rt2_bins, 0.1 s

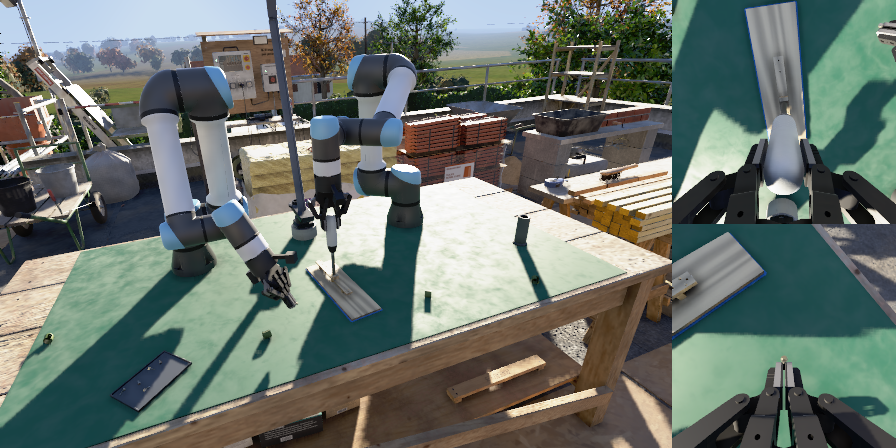R 490 -180 74, 33 40 -86, 83 -55 6, 2. L 363 -7 212, 1 0 -100, 0 -100 0, 32. Camera 1313 -317 676, -85 29 -43, 35 94 -5

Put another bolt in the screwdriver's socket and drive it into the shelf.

0 126 145 128 133 123 139 255 128 128 128 128 128 128 189
